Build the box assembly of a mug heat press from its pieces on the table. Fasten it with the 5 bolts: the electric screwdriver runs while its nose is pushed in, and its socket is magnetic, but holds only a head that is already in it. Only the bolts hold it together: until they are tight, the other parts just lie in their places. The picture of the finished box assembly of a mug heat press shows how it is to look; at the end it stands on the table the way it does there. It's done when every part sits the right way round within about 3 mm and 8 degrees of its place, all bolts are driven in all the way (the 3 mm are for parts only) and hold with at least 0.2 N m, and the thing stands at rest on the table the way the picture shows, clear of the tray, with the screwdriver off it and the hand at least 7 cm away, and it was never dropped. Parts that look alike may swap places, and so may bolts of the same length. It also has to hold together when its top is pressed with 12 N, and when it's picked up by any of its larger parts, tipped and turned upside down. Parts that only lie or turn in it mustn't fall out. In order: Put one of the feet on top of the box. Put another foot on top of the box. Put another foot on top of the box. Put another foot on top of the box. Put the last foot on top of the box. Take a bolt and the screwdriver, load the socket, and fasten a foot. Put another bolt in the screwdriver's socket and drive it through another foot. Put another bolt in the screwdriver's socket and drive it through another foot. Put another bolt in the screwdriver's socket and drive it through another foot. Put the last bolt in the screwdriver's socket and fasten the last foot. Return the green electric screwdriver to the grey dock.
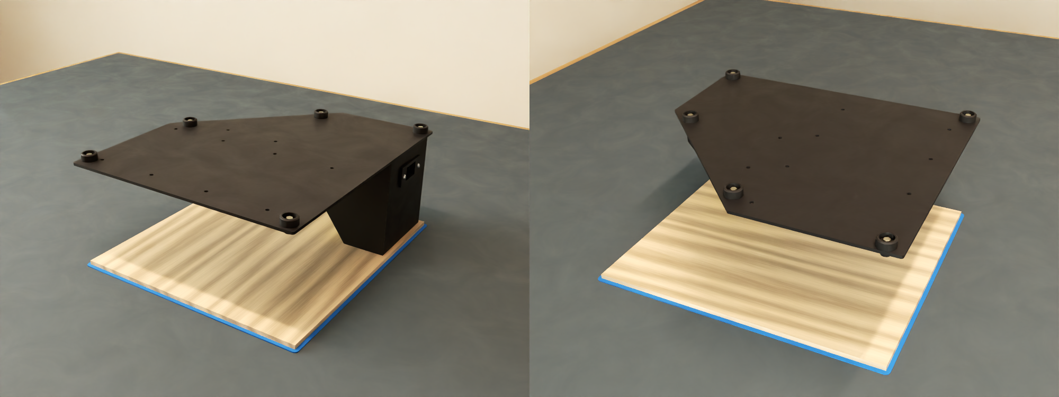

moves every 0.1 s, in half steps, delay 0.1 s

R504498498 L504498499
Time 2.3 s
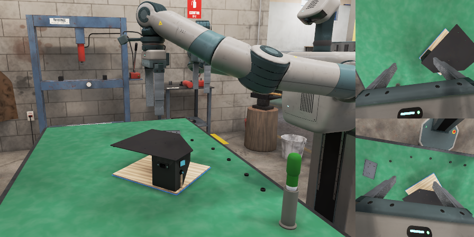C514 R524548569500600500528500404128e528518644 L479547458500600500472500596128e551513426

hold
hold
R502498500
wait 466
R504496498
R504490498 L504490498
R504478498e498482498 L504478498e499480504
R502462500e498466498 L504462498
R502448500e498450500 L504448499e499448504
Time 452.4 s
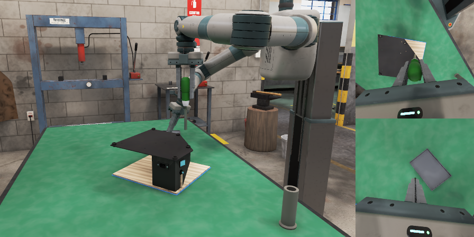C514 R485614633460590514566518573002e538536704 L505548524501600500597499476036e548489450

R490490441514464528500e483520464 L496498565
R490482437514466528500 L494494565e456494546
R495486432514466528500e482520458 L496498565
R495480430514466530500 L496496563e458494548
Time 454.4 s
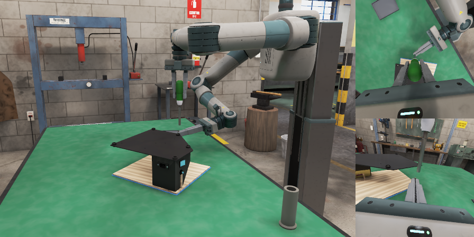C514 R498599569406520473473501596002e532552659 L500556571500600500597500476036e520493489

R504496499500498502500
hold
hold
hold
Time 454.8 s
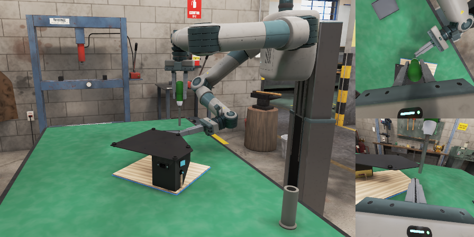C514 R499599568406519472471500596002e533553659 L500557571500600500597500476036e520493489

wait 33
L502500498
L501510492
L500520486
L500520484
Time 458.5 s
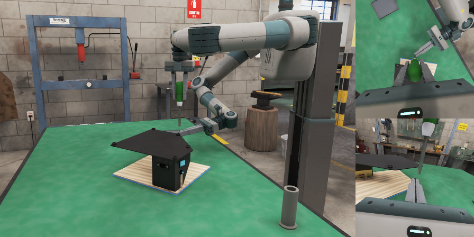C514 R499599568406519472471500596002e533553659 L500558570500600500597500476036e520493489

L500514488
L501510496
L504508499
L502506502
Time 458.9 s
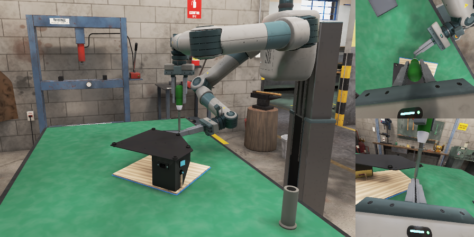C514 R499599568406519472472500596002e533553659 L499562568500600500597500476036e521496486

L502504502
L502506502
L502508502
L502508502
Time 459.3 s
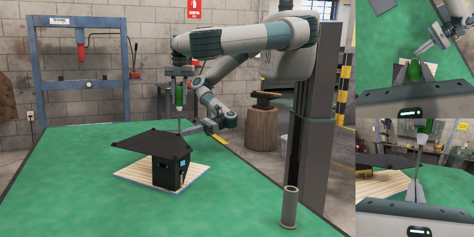C514 R499599568406519472472500596002e533553659 L499563568500600500597500476036e521496486

hold
L504506501
R500492500499500504500 L504506501
R500492500495500511500e512516500 L504508501
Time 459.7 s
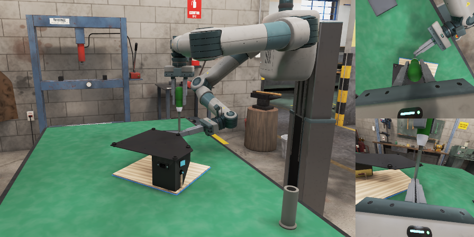C514 R499599568406520472472500596002e533553659 L499564568500600500597500476036e521497487

R500494500494500517500e522526501
R500494500493500521500e529534502
R500492500493500523500 L504504501
R502494500495500521500e526528501
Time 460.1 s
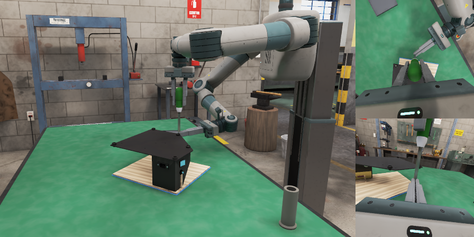C514 R498599568405511472472500596002e536557659 L499564568499600500597501477036e521497486

R502494500496500517500
L504500499
L504496499
L502494502
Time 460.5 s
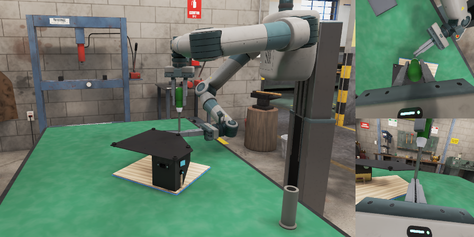C514 R498599568404503472472500596002e540561659 L499564568500600500597500476036e521497487

L502494502
hold
hold
hold
hold
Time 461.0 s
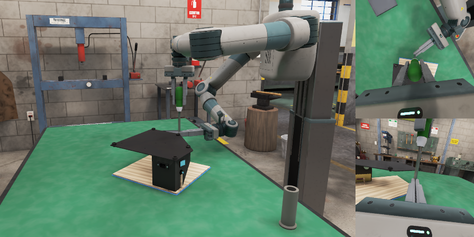C514 R498599568404502472472500596001e540560659 L499563568500600500597500476036e521497487

hold
hold
hold
hold
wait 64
